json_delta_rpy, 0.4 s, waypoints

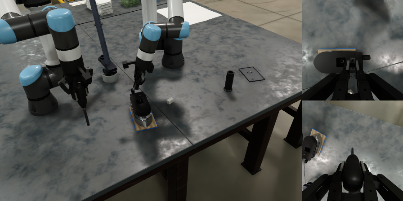R 500 -280 317, 0 -1 -100, 26 -97 1, 35. L 347 17 149, -9 -33 -94, -96 27 0, 12. Camera 1306 -400 865, -70 36 -62, 49 87 -5

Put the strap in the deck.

{"right": {"position": {"x": -0.1, "y": 0.0, "z": 0.9}, "rotation": {"roll": -0.1, "pitch": -0.3, "yaw": 0.0}, "grip": 0.00}, "left": {"position": {"x": -10.6, "y": -8.2, "z": -32.0}, "rotation": {"roll": -0.4, "pitch": 0.1, "yaw": 0.7}, "grip": 0.00}}
